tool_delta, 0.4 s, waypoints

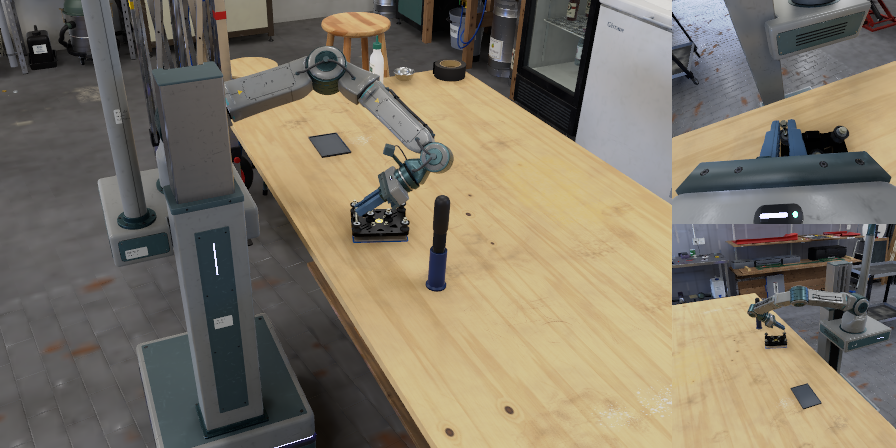R 50 910 1497, -81 59 -5, -6 1 100, 11. Base. Camera 1006, -1 54 84, 100 1 0

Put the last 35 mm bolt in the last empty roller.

R496500502500500500489 B500500500
